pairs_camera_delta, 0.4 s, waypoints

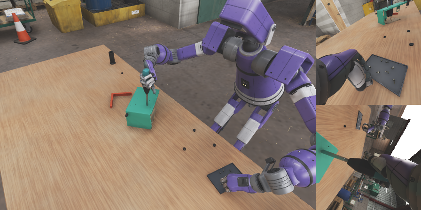R -90 -87 985, -69 68 -27, 68 48 -55, 0, tips 64 96 78, 21 39 87, 5 33 79, -11 24 60. L 308 336 867, 6 56 83, 99 10 -14, 0, tips 18 -36 106, 18 -59 108, 7 -43 74, -10 -40 66. Base. Camera 845, 0 -76 -65

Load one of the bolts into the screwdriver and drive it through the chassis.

R: position x=-4 y=-1 z=+2 rotation rx=-0.1 ry=+0.3 rz=-0.3 thumb thumb_x=+0 thumb_y=-1 thumb_z=+1 index index_x=+1 index_y=+0 index_z=-8 middle middle_x=+1 middle_y=+1 middle_z=-8 ring ring_x=+0 ring_y=+4 ring_z=-6 | L: position x=+0 y=-1 z=+1 grip=+1 thumb thumb_x=+1 thumb_y=+0 thumb_z=+0 index index_x=+0 index_y=+1 index_z=+0 middle middle_x=+0 middle_y=+0 middle_z=-1 ring ring_x=+0 ring_y=+0 ring_z=-1 | base forward=+0 left=-1 turn_left=+0.0
